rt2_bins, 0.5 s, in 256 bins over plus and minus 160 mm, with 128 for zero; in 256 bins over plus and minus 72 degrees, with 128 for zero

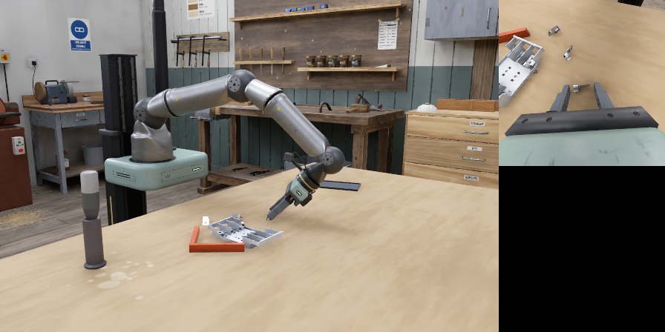R 568 3 22, -62 -34 -70, -48 88 0, 46. Base. Camera 1278 -1001 430, -61 76 -22, 78 62 0

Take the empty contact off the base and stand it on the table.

0 128 128 125 128 128 128 149 128 128 128
